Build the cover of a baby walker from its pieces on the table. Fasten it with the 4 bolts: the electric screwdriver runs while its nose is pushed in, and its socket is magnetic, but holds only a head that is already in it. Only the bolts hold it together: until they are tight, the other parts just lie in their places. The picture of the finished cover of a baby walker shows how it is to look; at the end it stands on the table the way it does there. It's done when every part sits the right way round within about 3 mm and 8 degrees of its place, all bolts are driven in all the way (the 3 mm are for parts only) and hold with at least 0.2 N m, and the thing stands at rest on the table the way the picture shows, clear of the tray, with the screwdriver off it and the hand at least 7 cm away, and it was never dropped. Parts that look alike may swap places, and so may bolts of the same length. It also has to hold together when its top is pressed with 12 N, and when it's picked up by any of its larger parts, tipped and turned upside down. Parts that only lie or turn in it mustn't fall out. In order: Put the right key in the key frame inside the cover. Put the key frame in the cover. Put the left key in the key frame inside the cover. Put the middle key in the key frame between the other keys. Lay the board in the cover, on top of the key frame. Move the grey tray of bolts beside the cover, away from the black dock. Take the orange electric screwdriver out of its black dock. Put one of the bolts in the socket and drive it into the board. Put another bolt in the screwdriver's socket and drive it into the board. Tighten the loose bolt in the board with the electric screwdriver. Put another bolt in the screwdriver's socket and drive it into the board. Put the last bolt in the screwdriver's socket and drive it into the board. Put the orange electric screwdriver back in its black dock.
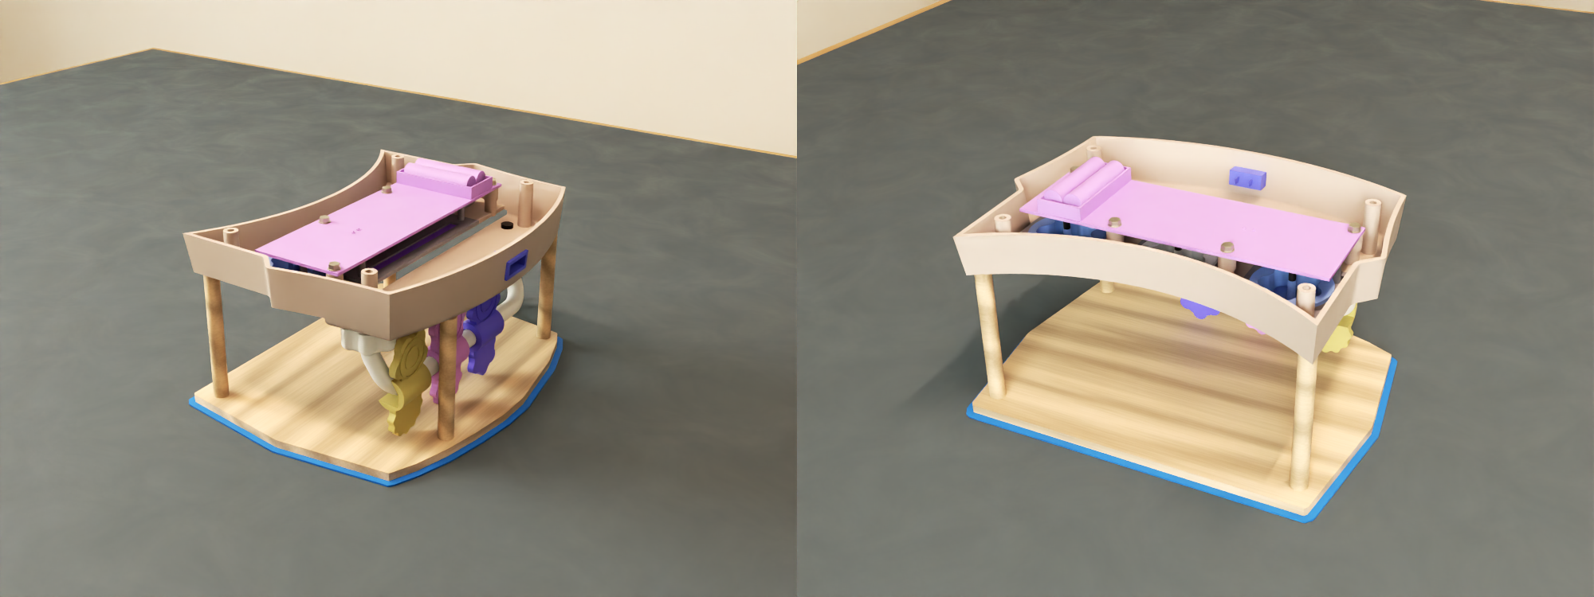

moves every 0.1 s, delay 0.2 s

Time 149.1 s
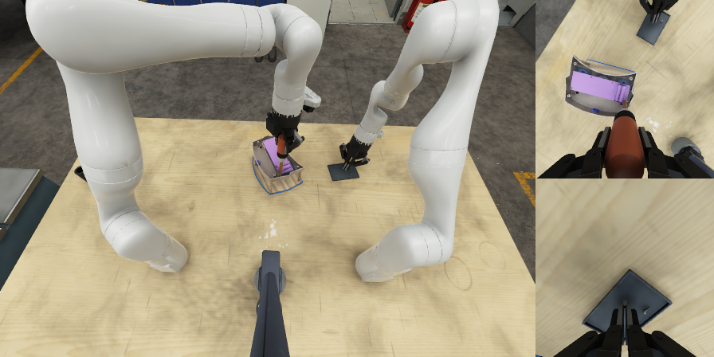C560 R580695379486598486574501433002e578551349 L511637358499600501559501419036e446535321

R500476500504485506500
R500476499505483506500
R500477498505483506500
R500476498505483506500
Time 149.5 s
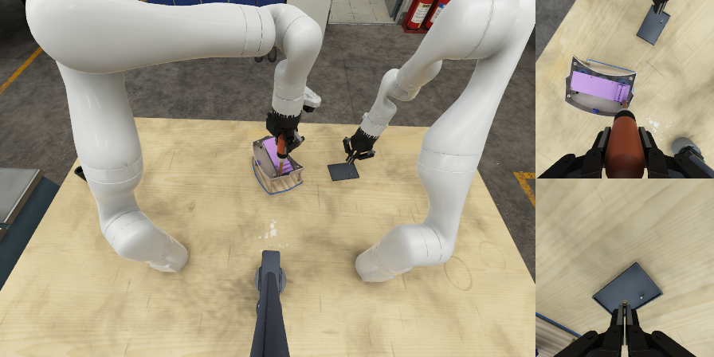C560 R581686379482598488585509448002e582547343 L511637358499600501559501419036e446535321

R500476498506483506500
R501475499506483506500
R502476500506484506500
R502476500506484506500
